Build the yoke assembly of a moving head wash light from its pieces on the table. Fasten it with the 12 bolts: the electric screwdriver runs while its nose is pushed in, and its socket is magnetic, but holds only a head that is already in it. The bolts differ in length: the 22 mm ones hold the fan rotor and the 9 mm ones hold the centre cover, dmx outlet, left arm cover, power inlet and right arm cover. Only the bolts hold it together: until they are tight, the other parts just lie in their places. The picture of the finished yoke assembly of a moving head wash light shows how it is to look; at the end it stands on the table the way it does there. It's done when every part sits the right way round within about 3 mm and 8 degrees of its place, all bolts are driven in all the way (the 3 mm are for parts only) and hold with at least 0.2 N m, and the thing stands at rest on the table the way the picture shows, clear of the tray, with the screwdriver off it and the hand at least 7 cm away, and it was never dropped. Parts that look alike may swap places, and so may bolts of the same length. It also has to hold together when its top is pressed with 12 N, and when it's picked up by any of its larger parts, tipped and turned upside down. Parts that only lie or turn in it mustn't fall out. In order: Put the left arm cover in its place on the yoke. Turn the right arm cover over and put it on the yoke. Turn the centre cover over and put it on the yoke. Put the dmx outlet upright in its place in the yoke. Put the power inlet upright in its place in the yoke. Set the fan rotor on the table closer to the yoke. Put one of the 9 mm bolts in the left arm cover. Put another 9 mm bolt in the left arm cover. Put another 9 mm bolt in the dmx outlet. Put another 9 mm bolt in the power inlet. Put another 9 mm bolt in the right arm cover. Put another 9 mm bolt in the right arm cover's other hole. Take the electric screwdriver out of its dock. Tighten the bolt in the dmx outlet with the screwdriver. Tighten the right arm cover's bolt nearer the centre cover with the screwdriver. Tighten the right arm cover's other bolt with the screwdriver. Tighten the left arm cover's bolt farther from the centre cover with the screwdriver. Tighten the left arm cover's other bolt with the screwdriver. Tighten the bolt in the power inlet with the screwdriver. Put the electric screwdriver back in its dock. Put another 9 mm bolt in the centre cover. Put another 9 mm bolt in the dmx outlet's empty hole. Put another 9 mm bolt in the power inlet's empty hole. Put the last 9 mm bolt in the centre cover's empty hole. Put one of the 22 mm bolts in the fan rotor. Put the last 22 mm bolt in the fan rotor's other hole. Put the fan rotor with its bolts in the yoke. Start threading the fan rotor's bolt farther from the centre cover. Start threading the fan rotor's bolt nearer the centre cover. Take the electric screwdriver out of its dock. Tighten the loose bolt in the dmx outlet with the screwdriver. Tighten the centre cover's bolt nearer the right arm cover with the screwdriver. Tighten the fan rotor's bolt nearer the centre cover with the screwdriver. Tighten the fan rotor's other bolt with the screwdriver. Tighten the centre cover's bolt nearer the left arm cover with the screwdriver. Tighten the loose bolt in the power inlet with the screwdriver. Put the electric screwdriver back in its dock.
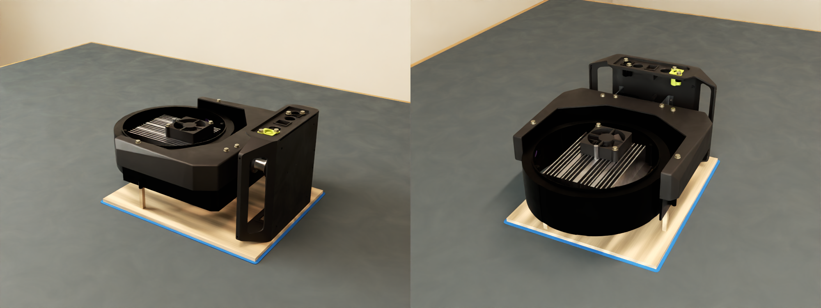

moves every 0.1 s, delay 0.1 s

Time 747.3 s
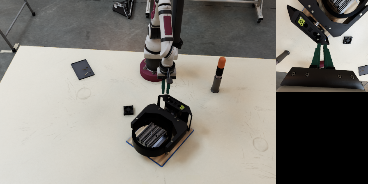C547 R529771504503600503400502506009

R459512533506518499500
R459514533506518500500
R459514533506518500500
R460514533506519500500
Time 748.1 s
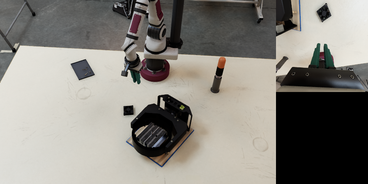C547 R495781532514598513418504557012

R461515533503519501500
R461514534503518502500
R460514534502518502500
R460514534502518503500
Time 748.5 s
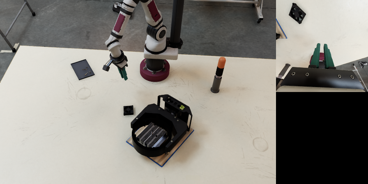C547 R479787546518598512436503577012

R461514535502517503500
R461513535501517503500
R461513535501517504500
R461513536501518504500
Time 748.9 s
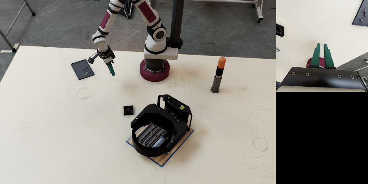C547 R463793560519598507458502591012

R461513537500518504500
R461513537500517505500
R461512537500517506500
R462512537500517506500
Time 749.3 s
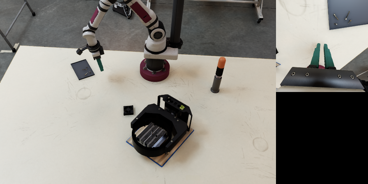C547 R449798573517599502480502598012

R465512534500516505500
R470512527499514505500
R478511518500510505500
R487509510500506503500
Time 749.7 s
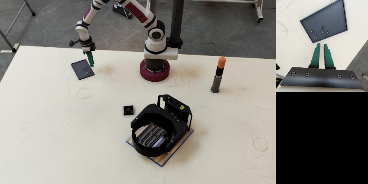C547 R433803589510599496506504600012

R494505504
hold
hold
hold
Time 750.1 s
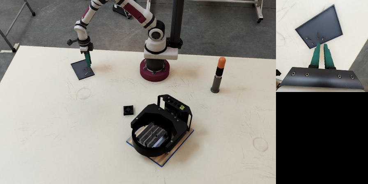C547 R430806591508600495512504599012

hold
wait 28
R495501501
R488503503
R483504505
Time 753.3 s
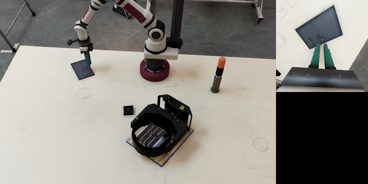C547 R429806591507600495512504599012

R480505505500501501500
R484507504
R492510502
R498509500
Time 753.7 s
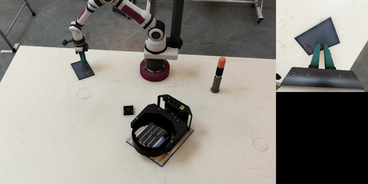C547 R422808593507600495512504599012

R500506498
R501503497
R502502497
R504501498
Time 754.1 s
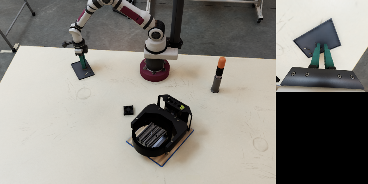C547 R422811593507600495512504599012

R504500499
R503500499
hold
R501500500
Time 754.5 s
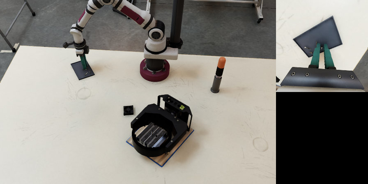C547 R423811592507600495512504599012

R500500500500500500488
hold
R500500500
hold
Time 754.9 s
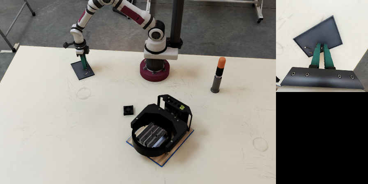C547 R423811592507600495512504599006

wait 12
R500499500
R500493500500499500500
R502486498499497499500
R510485488493488497500
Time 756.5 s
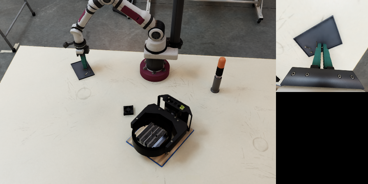C547 R423811592507600495512504599006

R518486476486478494500
R523490468481472493500
R526493464478470493500
R527495462476469494500
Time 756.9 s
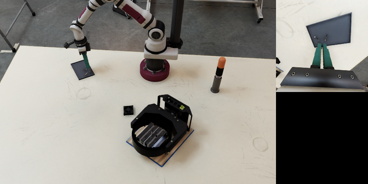C547 R429805584516597482486520597006

R527496462475469495500
R527498462474469496500
R527498462473470497500
R528498463473471497500
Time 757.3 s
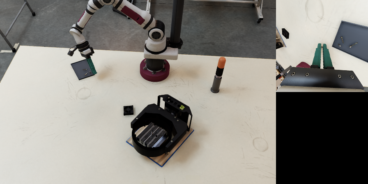C547 R439804570533588465453548574006

R529497463473471497500
R530497464472471497500
R530497466473471497500
R530498468474471497500
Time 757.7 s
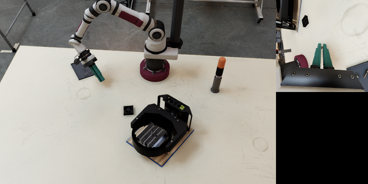C547 R452803552557567453432571519006

R530499470474470497500
R531499472474470497500
R531499473474470497500
R530499475475471497500
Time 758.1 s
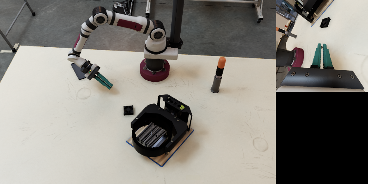C547 R464803539579548462440570462006

R529499476475471497500
R528499476475471497500
R527499476475470497500
R527500476474471497500
